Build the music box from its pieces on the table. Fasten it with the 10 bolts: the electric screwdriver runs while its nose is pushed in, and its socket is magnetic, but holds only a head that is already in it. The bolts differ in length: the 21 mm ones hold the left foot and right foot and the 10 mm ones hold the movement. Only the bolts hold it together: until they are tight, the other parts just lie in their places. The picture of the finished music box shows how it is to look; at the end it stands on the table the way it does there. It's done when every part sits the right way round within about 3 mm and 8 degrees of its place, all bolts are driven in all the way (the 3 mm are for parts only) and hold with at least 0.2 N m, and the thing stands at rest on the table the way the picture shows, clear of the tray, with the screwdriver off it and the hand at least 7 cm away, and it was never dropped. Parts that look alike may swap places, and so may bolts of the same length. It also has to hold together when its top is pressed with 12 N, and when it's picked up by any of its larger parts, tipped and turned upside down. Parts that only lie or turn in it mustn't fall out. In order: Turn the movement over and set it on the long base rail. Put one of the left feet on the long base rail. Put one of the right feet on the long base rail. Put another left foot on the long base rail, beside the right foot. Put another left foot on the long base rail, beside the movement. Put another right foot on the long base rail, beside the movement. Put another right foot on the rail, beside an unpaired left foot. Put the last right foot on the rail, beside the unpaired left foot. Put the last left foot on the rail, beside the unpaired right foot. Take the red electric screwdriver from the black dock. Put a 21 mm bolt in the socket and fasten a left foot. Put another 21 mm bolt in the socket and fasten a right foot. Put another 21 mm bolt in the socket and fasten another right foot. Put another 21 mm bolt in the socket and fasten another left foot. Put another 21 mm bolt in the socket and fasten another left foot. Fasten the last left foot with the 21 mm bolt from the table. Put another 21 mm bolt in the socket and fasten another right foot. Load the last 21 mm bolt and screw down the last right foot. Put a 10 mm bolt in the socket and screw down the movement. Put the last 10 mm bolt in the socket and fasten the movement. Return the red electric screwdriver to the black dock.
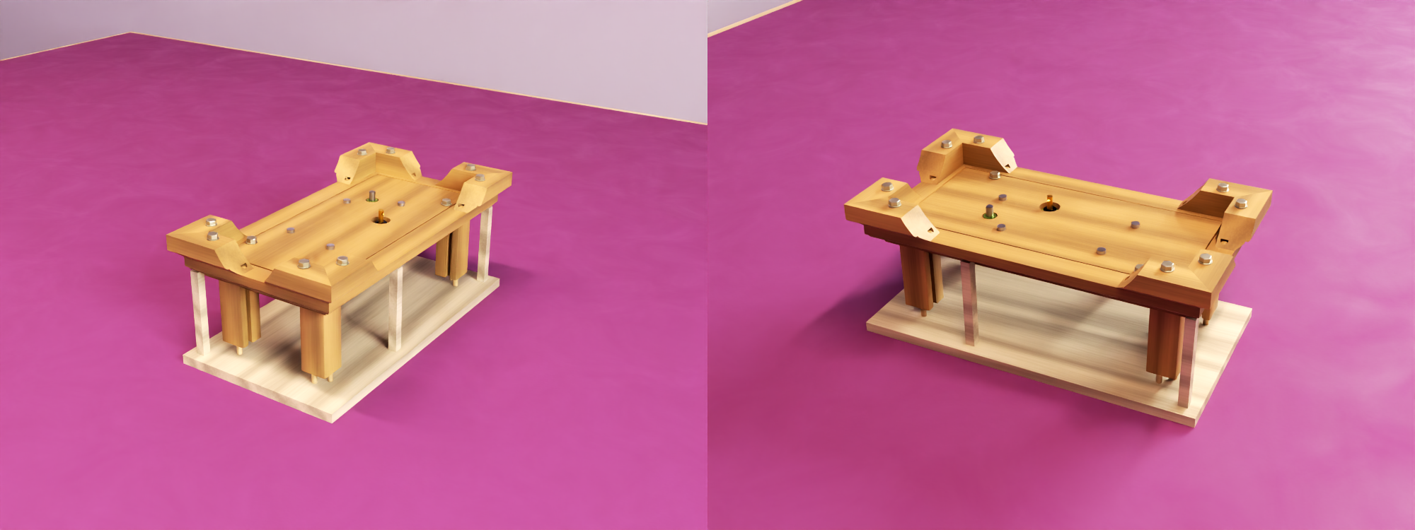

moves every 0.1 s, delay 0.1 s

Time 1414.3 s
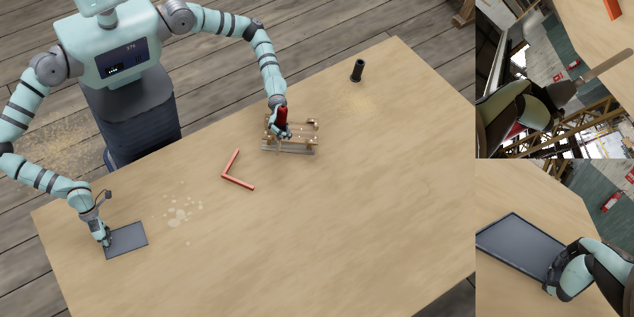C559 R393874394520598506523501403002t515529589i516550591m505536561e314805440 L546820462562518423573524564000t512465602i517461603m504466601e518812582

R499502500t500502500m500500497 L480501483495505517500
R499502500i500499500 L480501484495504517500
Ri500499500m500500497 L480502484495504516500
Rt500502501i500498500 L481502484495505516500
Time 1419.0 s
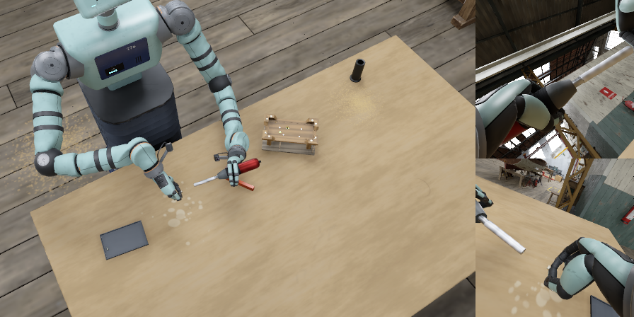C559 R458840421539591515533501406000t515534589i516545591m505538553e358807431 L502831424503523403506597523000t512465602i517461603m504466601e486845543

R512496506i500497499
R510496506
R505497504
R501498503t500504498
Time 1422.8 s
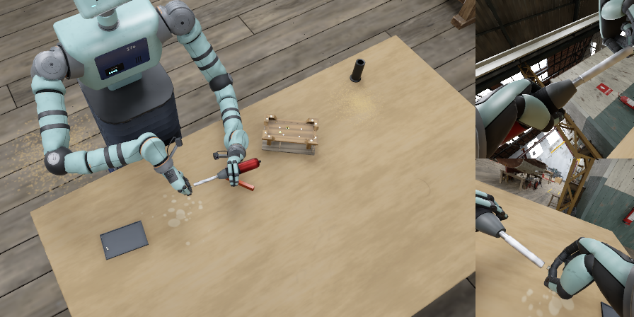C559 R464838424541590515533501405000t515534590i516545591m505538553e364806432 L502832424504530405504595530000t512465602i517461603m504466601e488844545

R499499502501501498500 L500501503515497505500
R499498502501501498500 L499501503514498504500
R499498502501501498500 L499500502511498503500
R499498501500501498500i500498499 L499499502508499502500
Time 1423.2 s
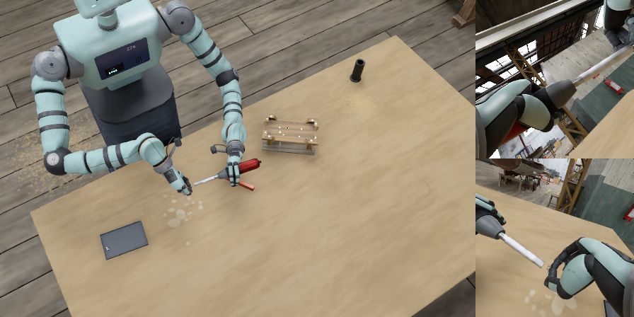C559 R465838424545588516531501405000t515534590i516545591m505538553e363808432 L502834425505549413496587549000t512465602i517461603m504466601e495841548

hold
hold
hold
hold
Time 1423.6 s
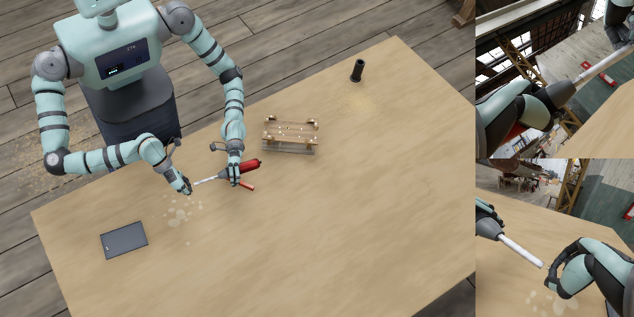C559 R465838424546587516531501405000t515534590i516545591m505538553e363808433 L502835426505555416494584554000t512465602i517461603m504466601e497839548

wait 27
R499498502
R498498503499500499500
R498498503498500499500
R499498503498501499500
R499498503498501500500
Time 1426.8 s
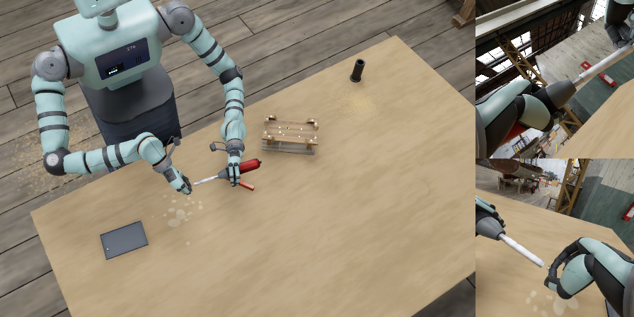C559 R464838425547587514530499405000t515534590i516545591m505538553e363809433 L502835426505555416494584554000t512465602i517461603m504466601e497839548

R499498502
hold
hold
hold
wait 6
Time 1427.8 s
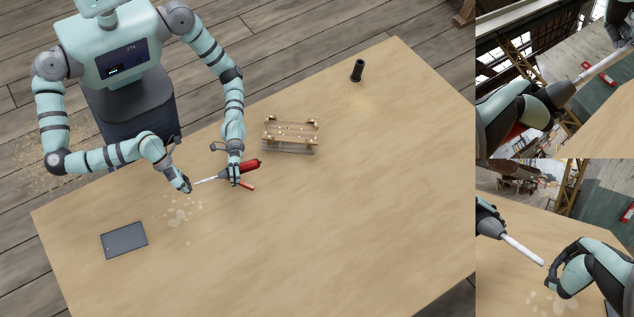C559 R465838426547587512530498405000t515534590i516545591m505538553e363809433 L502835426505555416494584554000t512465602i517461603m504466601e497839548

R499498501
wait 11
Lt507479490
hold
hold
hold
hold
hold
hold
hold
hold
R499498501500500499500
R500498501500501499500
R501498501501503498500
R502497502
R502497502
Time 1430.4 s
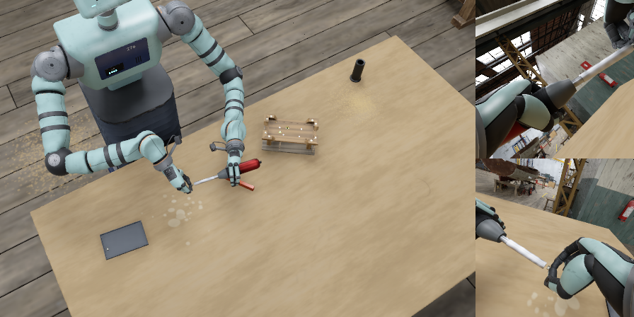C559 R465837426549586512527498404000t515534590i516545591m505538553e363810433 L502835426505555416494584554000t512465602i517461603m504466601e497839548

R502498502
hold
R500498502
R501498502
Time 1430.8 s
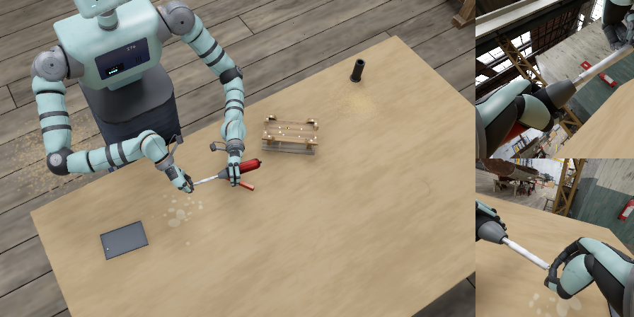C559 R466837426549586512527498404000t515534590i516545591m505538553e365810434 L502835426505555416494584554000t512465602i517461603m504466601e497839548

hold
R499499501
hold
R499499501
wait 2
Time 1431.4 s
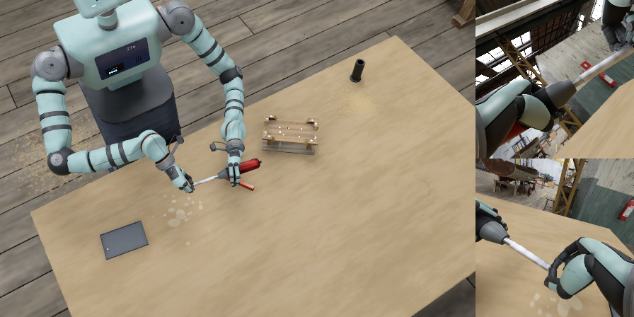C559 R467837426549586512527498404000t515534590i516545591m505538553e365810434 L502835426505555416494584554000t512465602i517461603m504466601e497839548

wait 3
L499497501501499500500
hold
hold
L499498501500500500500
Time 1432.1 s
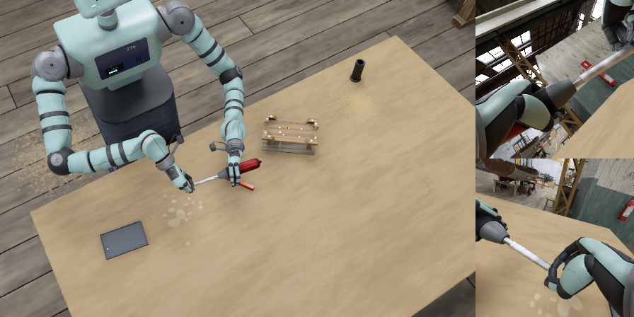C559 R467837426549586512527498404000t515534590i516545591m505538553e365810434 L502835426505555417493583555000t512465602i517461603m504466601e497839548

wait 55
Rt500502499i500499500
Rt501500500i500499500
Rt500499500i500501500
Rt500498500i500502500
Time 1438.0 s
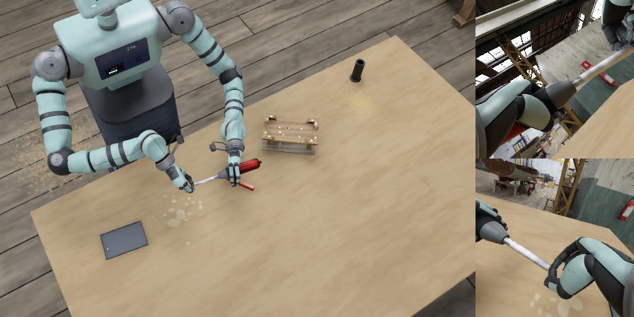C559 R467837426549586512527498404000t515534590i516545591m505538553e365810434 L502835426505555416493584554000t512465602i517461603m504466601e497839548

Rt500497500i500503500
Rt500496500i500504500
Rt500495500i499505500m500499503
Rt499496500m500500505
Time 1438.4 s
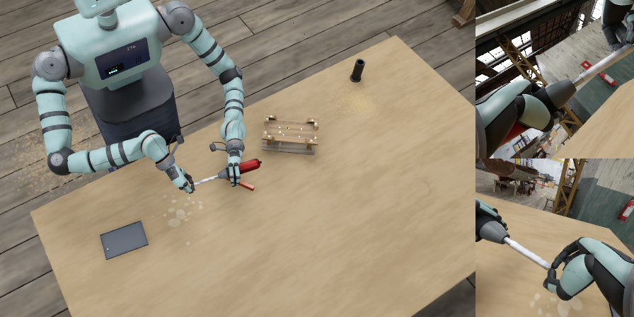C559 R467837426549586512527498404000t516531590i516548591m505538553e365810434 L502835425505555416493584554000t512465602i517461603m504466601e497839548

Rm500500505
Ri500501500m500500505
R496494500m500499503 L503496503
R492487499t500499501m500499503 L511494505501499499500
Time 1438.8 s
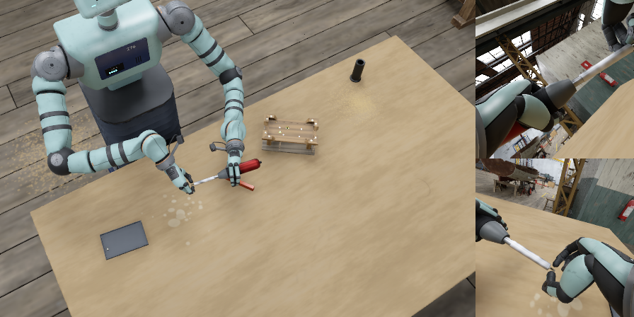C559 R467837426549586512527498404005t515527590i515552591m505537559e365810434 L502835426505555416493584554000t512465602i517461603m504466601e497839548

R490482500499498501500 L520491509504498495500
R489479501497494503500 L527488514508495491500
R493479505496490505500m500500501 L531485519510493488500
R498483511495487506500 L533482523511493487500
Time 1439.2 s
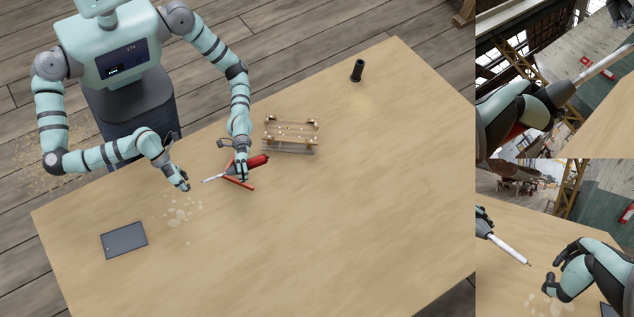C559 R463831426547588512531497405006t515526591i515552591m505536562e362806432 L511833429513559420497581559000t512465602i517461603m504466601e504834551

R503488517495485506500e506485496 L534481526511493487500e530465518
R508492520495484507500 L534481527511492486500
R511496522494484507500 L535481528511492486500e523463519
R513498525494485506500 L535482528511492487500
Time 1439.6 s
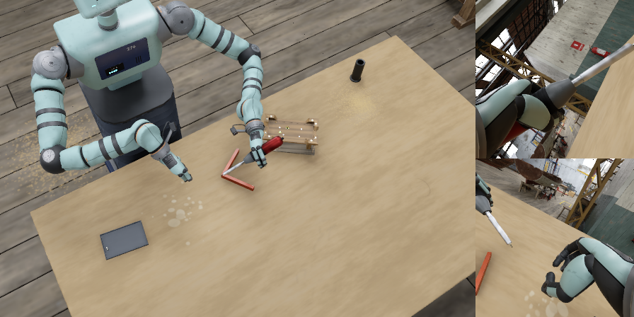C559 R464826432535593514551494415006t515526591i515552591m505536562e364800430 L527826440534565432505570571000t512465602i517461603m504466601e516821560

R514499528494485506500 L534483528512493487500
R515500529494485507500 L534484528512493486500
R517502530495485507500 L532484528511492486500
R518503532495484506500 L529486529511492487500
